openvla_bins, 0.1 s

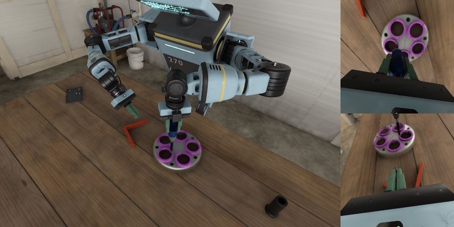R -162 8 898, 61 78 11, -56 53 -63, 2. L 11 59 735, -4 75 66, 98 -10 18, 33. Base. Camera 713, 4 -75 -67

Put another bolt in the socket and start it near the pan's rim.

128 128 128 128 128 128 0 128 128 128 128 128 128 0 128 128 128
